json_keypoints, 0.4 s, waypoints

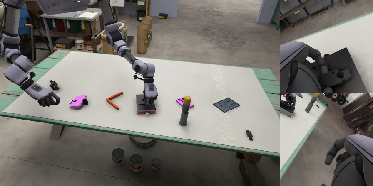R 420 -270 174, 13 12 -98, 75 63 18, 22, tips 15 20 109, 23 72 110, 5 44 74, -11 40 66, -27 38 60. L 530 253 30, -5 -8 -100, -94 33 2, 12, tips 16 -27 108, 22 -63 110, 5 -45 62, -12 -43 56, -28 -40 51. Base. Camera 1329 -357 827, -67 47 -58, 56 83 1
{"right": {"points": [403.8, -284.4, 291.9, 403.8, -283.7, 170.0, 435.7, -256.9, 177.5], "thumb": [15.0, 20.3, 108.9], "index": [23.2, 71.8, 109.5], "middle": [5.0, 43.6, 73.9], "ring": [-11.3, 40.0, 65.8], "little": [-27.0, 37.5, 59.5]}, "left": {"points": [536.6, 263.1, 149.7, 515.1, 258.5, 30.7, 545.2, 248.1, 29.9], "thumb": [16.0, -27.0, 108.0], "index": [22.3, -62.7, 109.9], "middle": [5.0, -45.0, 62.5], "ring": [-11.8, -42.8, 55.6], "little": [-27.7, -40.0, 50.7]}, "base": [0.0, 0.0, 0.000]}

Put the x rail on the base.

{"right": {"points": [403.3, -284.4, 291.7, 403.3, -283.7, 169.9, 434.9, -257.2, 177.3], "thumb": [15.1, 20.4, 108.9], "index": [22.6, 71.9, 109.5], "middle": [5.0, 43.6, 74.0], "ring": [-11.6, 40.8, 65.1], "little": [-27.0, 37.5, 59.6]}, "left": {"points": [538.9, 259.7, 147.3, 522.1, 252.8, 28.3, 541.2, 246.9, 27.6], "thumb": [17.0, -32.7, 105.3], "index": [22.2, -56.9, 108.0], "middle": [5.0, -44.2, 63.1], "ring": [-11.5, -41.9, 56.2], "little": [-27.4, -39.7, 51.2]}, "base": [-0.5, 0.2, 0.000]}
